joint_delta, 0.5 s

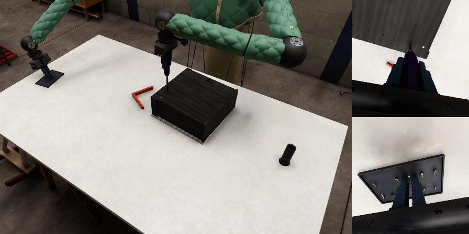R joints 79 57 -111 51 -61 67 65, 826 -730 777, -4 24 -97, -98 -18 0, 7. L joints 79 35 -79 114 83 -97 -12, 678 37 1050, 0 0 -100, 100 -1 0, 27. Torso joints 737. Base. Camera 1524 628 1758, -59 -38 -71, -54 84 0

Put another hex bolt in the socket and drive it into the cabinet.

R499500499501498495501493 L499498499496498501498490 B500500500
